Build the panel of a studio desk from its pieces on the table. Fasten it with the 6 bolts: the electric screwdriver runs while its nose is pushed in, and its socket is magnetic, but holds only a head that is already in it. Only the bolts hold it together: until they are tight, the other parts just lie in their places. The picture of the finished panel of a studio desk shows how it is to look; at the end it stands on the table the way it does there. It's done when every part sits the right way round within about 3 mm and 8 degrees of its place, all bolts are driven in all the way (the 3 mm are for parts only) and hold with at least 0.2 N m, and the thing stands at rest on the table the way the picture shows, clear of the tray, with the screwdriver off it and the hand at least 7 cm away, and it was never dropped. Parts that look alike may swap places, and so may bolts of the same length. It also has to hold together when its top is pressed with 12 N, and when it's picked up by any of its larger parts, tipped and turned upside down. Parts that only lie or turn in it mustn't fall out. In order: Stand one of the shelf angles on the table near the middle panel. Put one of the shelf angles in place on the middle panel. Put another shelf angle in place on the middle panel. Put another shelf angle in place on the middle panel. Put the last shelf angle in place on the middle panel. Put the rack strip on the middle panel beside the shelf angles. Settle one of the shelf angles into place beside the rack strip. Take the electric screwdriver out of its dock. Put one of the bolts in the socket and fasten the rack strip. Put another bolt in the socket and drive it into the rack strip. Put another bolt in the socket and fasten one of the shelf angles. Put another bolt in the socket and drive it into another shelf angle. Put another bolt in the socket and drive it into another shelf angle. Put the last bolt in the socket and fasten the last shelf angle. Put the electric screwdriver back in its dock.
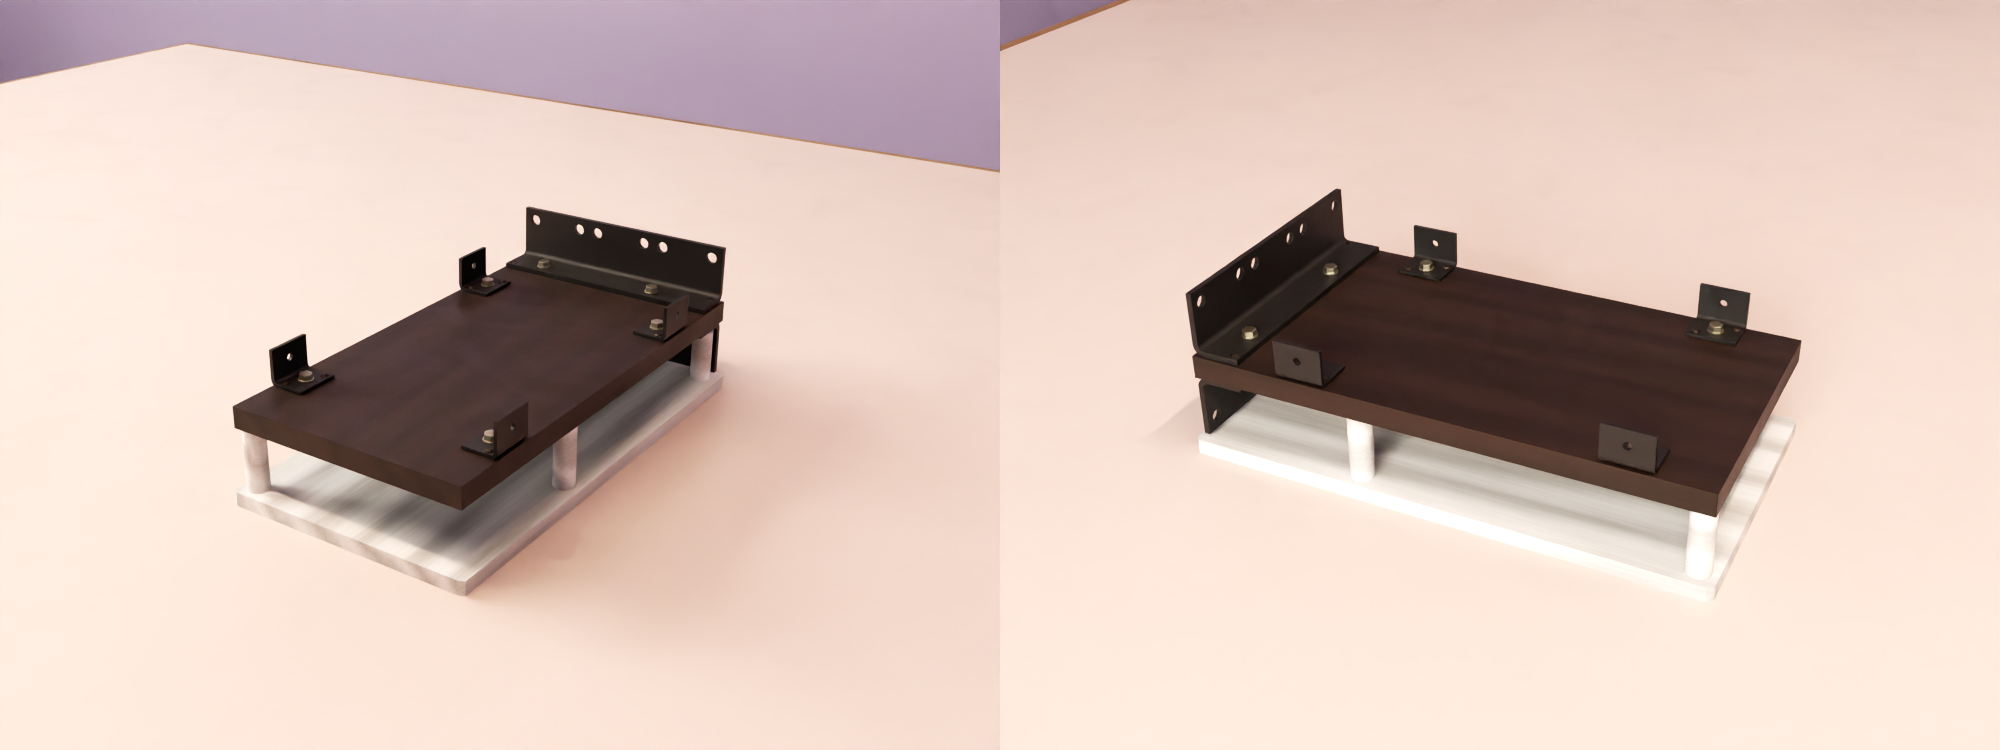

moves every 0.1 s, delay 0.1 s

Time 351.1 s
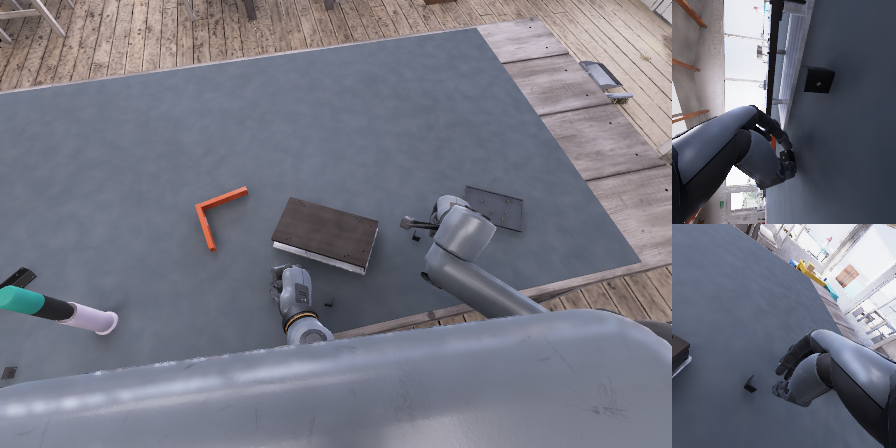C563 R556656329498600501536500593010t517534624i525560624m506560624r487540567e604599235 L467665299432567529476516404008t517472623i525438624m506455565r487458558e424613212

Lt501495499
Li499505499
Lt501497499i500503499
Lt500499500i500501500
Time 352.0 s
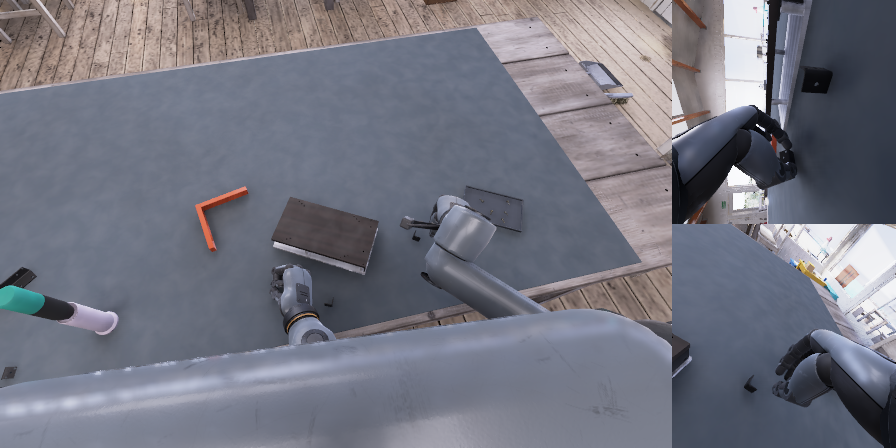C563 R556656329498600501536500593010t517534624i525560624m506560624r487540567e604599235 L467665299432568528476516404011t516473623i525437624m506455565r487458558e424613212

Li500494500m500501505r500501505
Li500495501m500500506r500501505
Li500497501m500500506r500501505
Lr500501504
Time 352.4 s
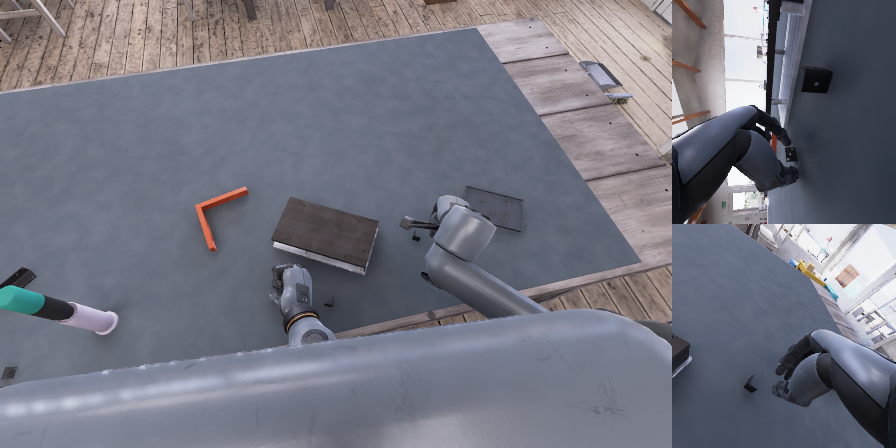C563 R556656329498600501536500593010t517534624i525560624m506560624r487540567e604599235 L467665299432568528476516404020t516479623i526430625m506456571r487459563e424613212

Li500499500m500500503
hold
Lt501501501m500500501r500500501
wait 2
L500492499t501501500
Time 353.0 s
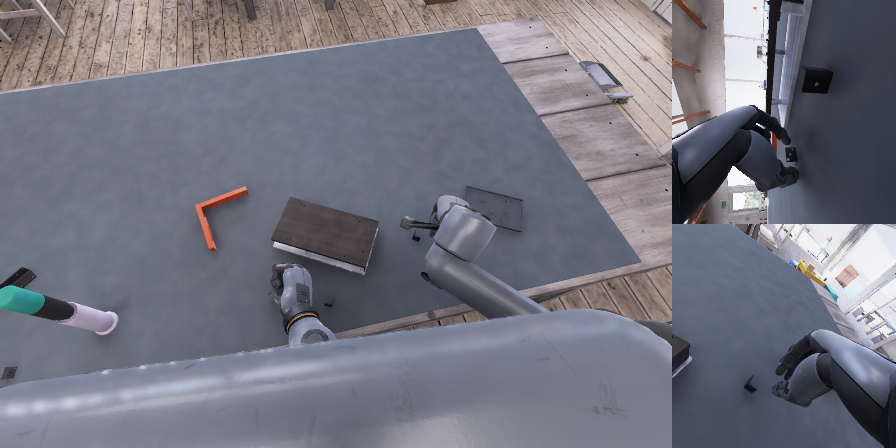C563 R556656329498600501536500593010t517534624i525560624m506560624r487540567e604599235 L467665299432568528476516404020t516479624i526428625m506456575r487460567e424613212

L499481499
L499476500
L500478500
L500486500
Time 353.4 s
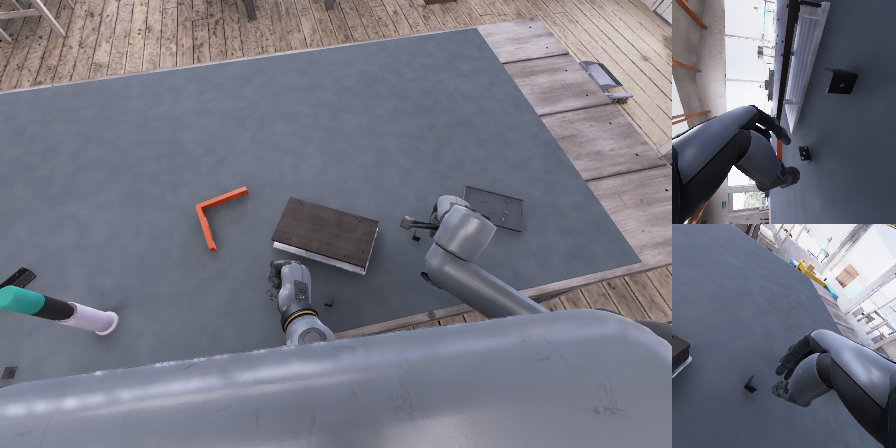C563 R556656329498600501536500593010t517534624i525560624m506560624r487540567e604599235 L467657299432568528476516404021t517480624i526428625m506456575r487460567e423613210

L500494500
hold
hold
hold
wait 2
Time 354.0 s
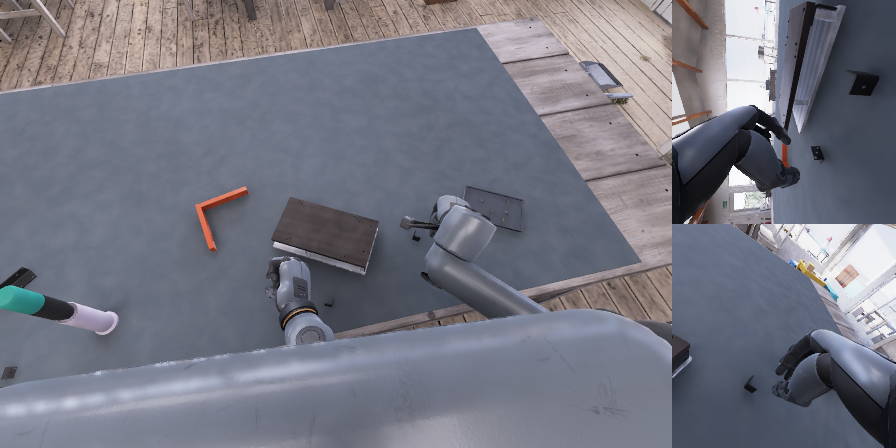C563 R556656329498600501536500593010t517534624i525560624m506560624r487540567e604599235 L467654298432568528476516404021t517480624i526428625m506456575r487460567e423612209

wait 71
L496497503499500499500
L487489510498500496500
L478482516498499494500e484495502
L472478520497498493500
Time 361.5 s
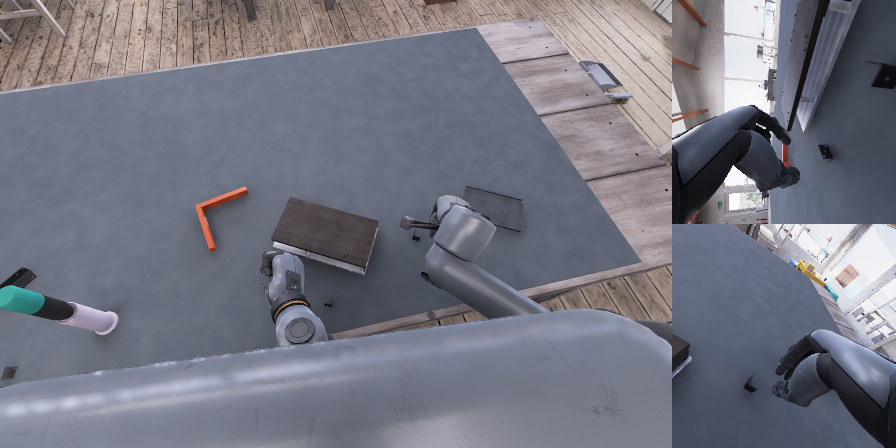C563 R556656329498600501536500593010t517534624i525560624m506560624r487540567e603599235 L462650302435572526477515404021t517480624i526428625m506456575r487460567e419611210

L469476522497499492500
L468474522497499491500
L468474522497498491500
L467474522496498491500
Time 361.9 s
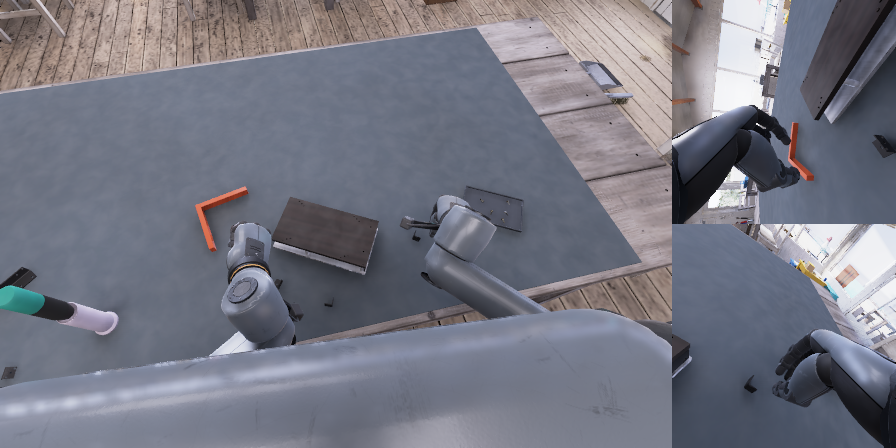C563 R556656329498600501536500593010t517534624i525560624m506560624r487540567e604599235 L448640312445581521481513403021t517480624i526428625m506456575r487460567e413608211

L466475521496498490500e483494509
L465477520496498489500
L464478518495498487500
L462478517495498485500
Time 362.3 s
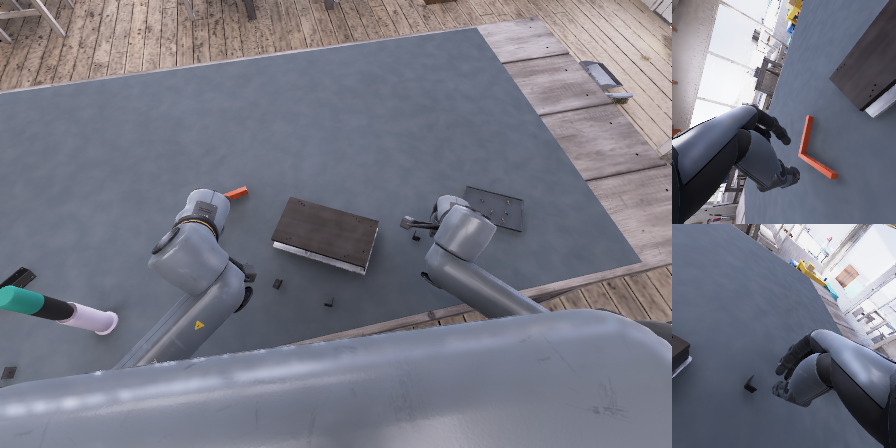C563 R556656329498600501536500593010t517534624i525560624m506560624r487540567e604599235 L433630321459590514486508401021t517480624i526428625m506456575r487460567e405605214

L459483512494497482500
L458490503492496479500
L462497496492496478500
L471502493494497481500
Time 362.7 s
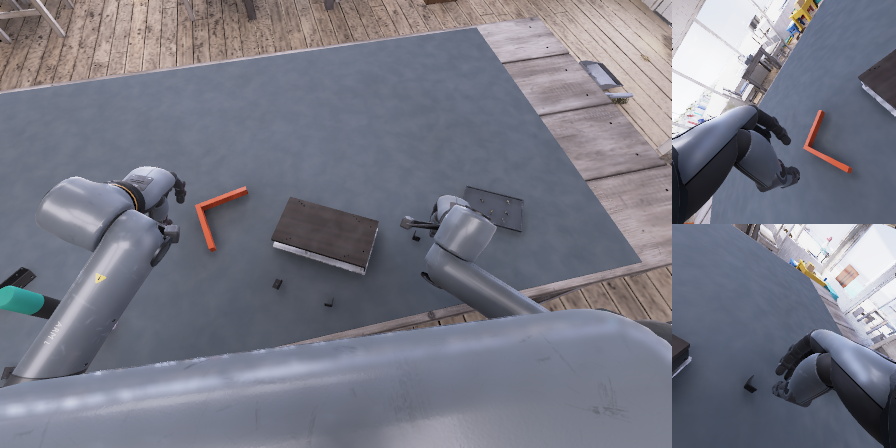C563 R556656329498600501536500593010t517534624i525560624m506560624r487540567e604599235 L416625323488599502492501400021t517480624i526428625m506456575r487460567e399601213

L482504493496498486500
L493502496
hold
hold
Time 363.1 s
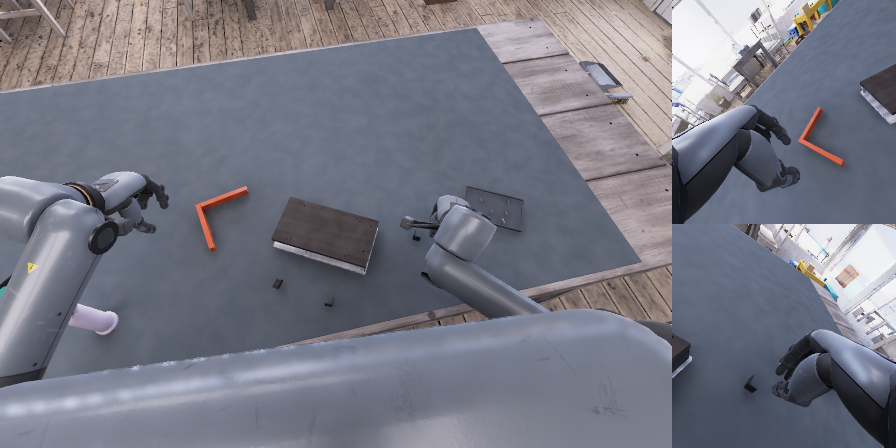C563 R556656329498600501536500593010t517534624i525560624m506560624r487540567e604599235 L411627321500600498494498400021t517480624i526428625m506456575r487460567e399599211

L500500500
hold
hold
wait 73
L496501499500499500500
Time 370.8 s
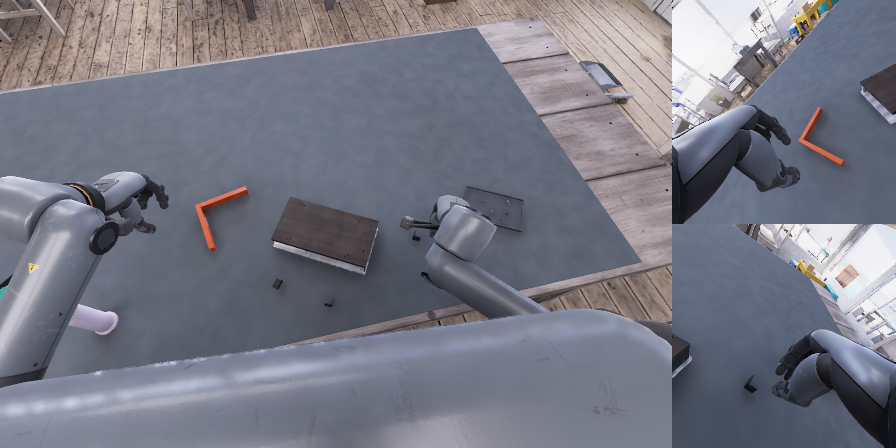C563 R556656329498600501536500593010t517534624i525560624m506560624r487540567e604599235 L411627321500600498494498400021t517480624i526428625m506456575r487460567e399599211

L483502496500498499500
L470504493500497498500
L461505491500497498500
L456504491500497498500
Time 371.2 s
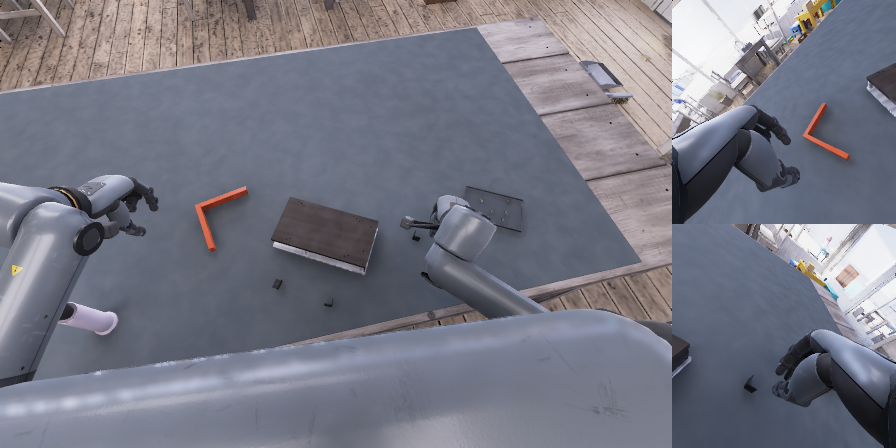C563 R556656329498600501536500593010t517534624i525560624m506560624r487540567e604599235 L402628319502600498497498400021t517480624i526428625m506456575r487460567e398597207

L454504491499496498500
L454504489499496498500
L457504487500496498500
L458505484500496499500
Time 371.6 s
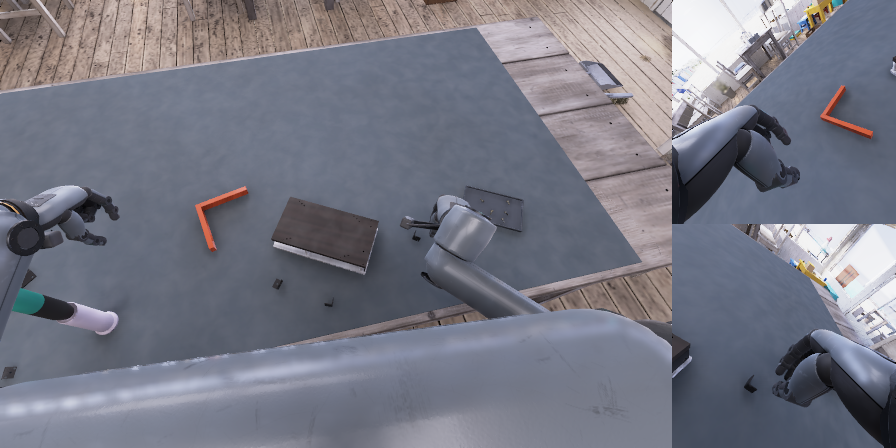C563 R556656329498600501536500593010t517534624i525560624m506560624r487540567e604599235 L382630314505600498502498400021t517480624i526428625m506456575r487460567e396593203

L459508481500496499500
L460510479500496498500
L462512476499495498500
L464512474499495498500
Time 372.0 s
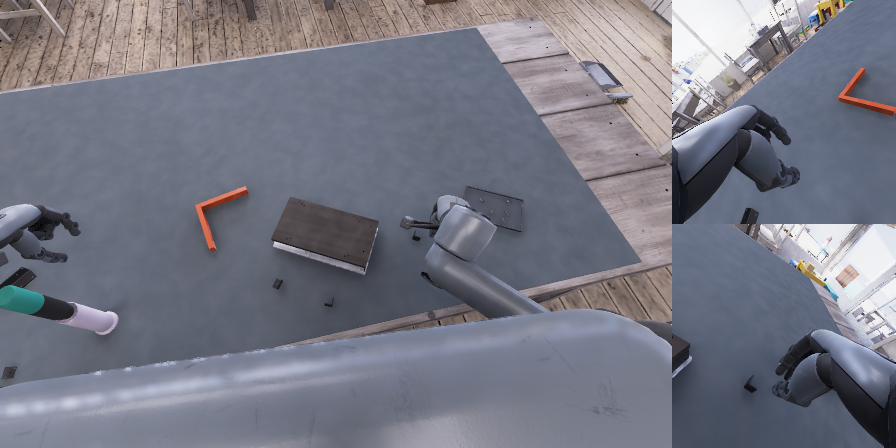C563 R556656329498600501536500593010t517534624i525560624m506560624r487540567e604599235 L364634306508600498508498400021t517480624i526428625m506456575r487460567e396591199

L467511471500496498500
L469511469500496498500
L470512466500496498500
L471512465500496498500
